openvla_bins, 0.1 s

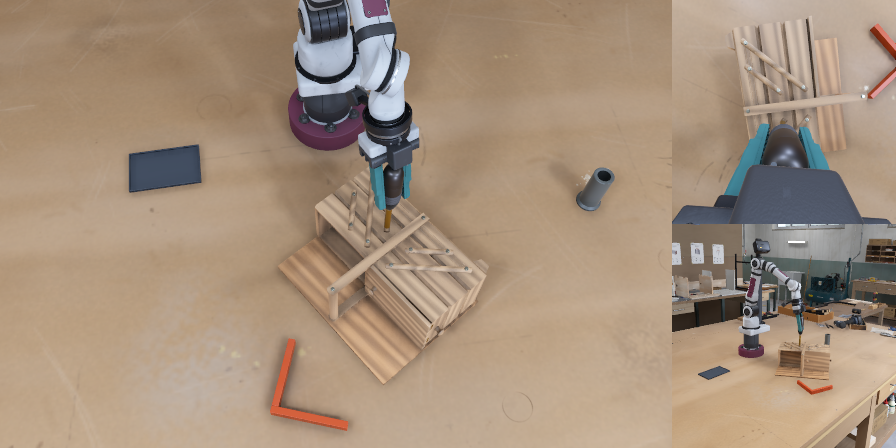R 90 -45 1005, 11 64 76, -88 41 -22, 33. Camera 1090, -1 -49 -87

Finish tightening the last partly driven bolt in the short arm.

128 124 122 128 128 128 74
